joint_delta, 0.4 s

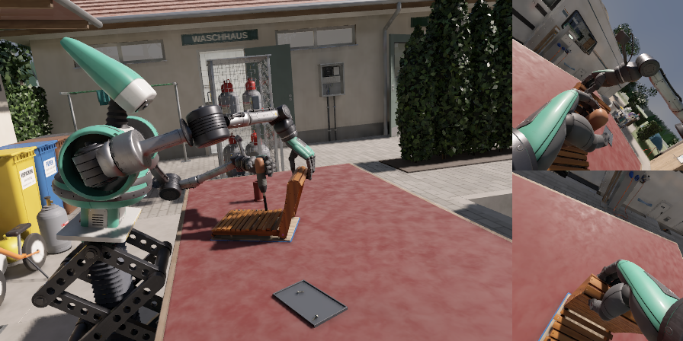R joints 116 7 -104 59 88 -76 78, 650 18 179, -19 19 -96, 90 -36 -25, 17, tips 15 29 123, 21 64 124, 4 57 123, -12 61 120, -28 85 110. L joints 26 34 -11 106 113 -49 23, 517 79 213, -23 -97 0, -97 23 -6, 44, tips 15 -17 125, 21 -76 125, 4 -77 125, -12 -77 122, -27 -79 109. Torso joints 181. Base. Camera 359 -1144 481, 12 97 -22, 99 -14 -9

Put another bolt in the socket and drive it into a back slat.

R504500498502493503503483t505542479i499478492m500491497r500498499l500500500 L500500500500500500499498t500497500i500502500m500502500r500503500l500502500 B500500500
